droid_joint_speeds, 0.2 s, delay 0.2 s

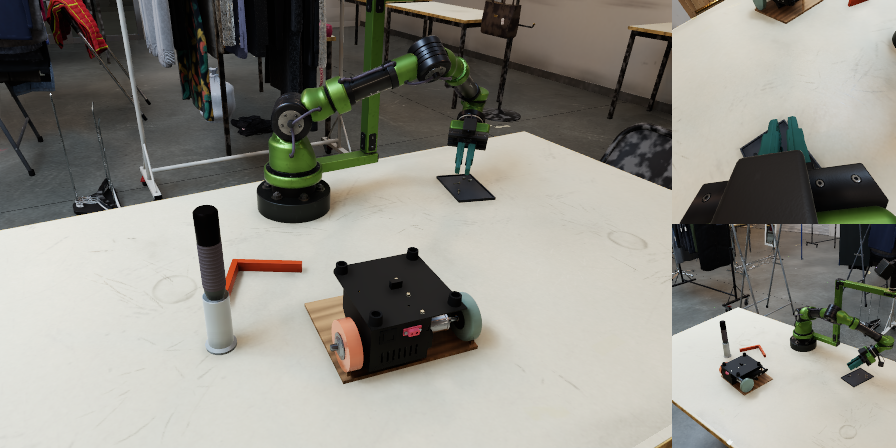R joints -64 64 48 77 -127 151 101, 118 395 72, 59 -57 -57, -69 -73 2, 12. Camera 999 -427 557, -77 42 -49, 47 88 2

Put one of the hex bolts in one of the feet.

[0.00, 0.01, 0.00, 0.00, 0.01, -0.02, 0.02, 0.87]
